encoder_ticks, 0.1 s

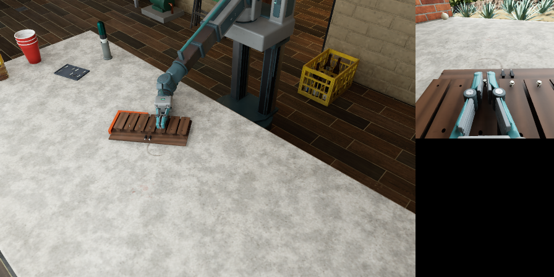R joints -9 72 104 104 100 -33 74, 843 251 40, 73 66 -17, 66 -75 -4, 6. Torso joints 555. Base. Camera 1465 1122 936, -52 -51 -68, -70 72 0
1943,2867,104,104,3186,1674,2890,6,555,0,0,2048

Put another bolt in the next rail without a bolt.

1942,2867,104,104,3190,1680,2887,21,555,0,0,2048
